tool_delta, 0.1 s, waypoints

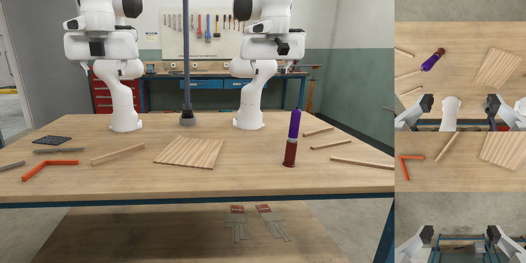R -274 60 708, 0 100 0, 100 0 4, 80. L 238 64 781, 0 100 1, -100 0 -4, 80. Camera 1186, 0 33 94, 100 0 0

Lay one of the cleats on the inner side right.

L500497502500500500460
